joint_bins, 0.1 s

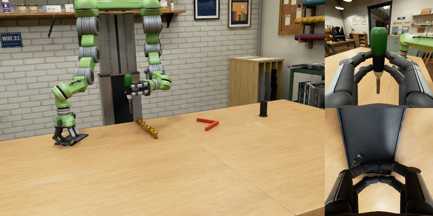R joints 26 11 27 53 34 -107 -50, 518 -408 761, 5 -3 -100, 53 85 1, 0, tips 18 -5 130, 18 8 130, -18 6 132, -18 -7 131. L joints -11 -18 42 68 105 -60 17, 545 -93 996, 46 -89 1, -89 -46 -1, 21, tips 19 18 145, 18 -19 145, -18 -19 145, -18 18 145. Torso joints 731. Base. Camera 1858 -417 1242, -91 34 -25, 36 93 -5

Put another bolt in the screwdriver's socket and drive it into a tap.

128 127 129 129 129 126 129 1 128 127 127 128 128 127 128 126 127 128 128 128 128 128 128 128 128 128 128 14 128 128 128 128 128 128 128 128 128 128 128 128 128 128 128 128
